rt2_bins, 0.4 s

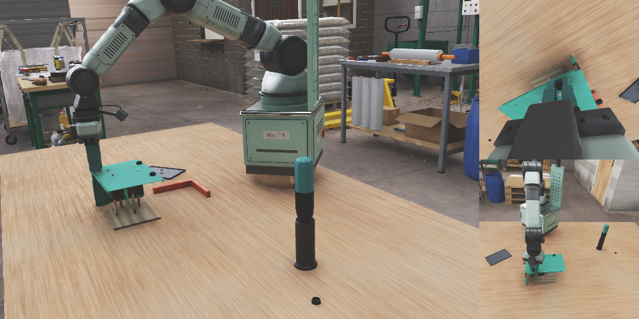R 429 365 138, 0 0 -100, 47 -89 0, 15. Camera -294 1335 479, 30 -91 -29, -95 -30 -5

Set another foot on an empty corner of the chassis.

0 128 128 126 128 128 128 219
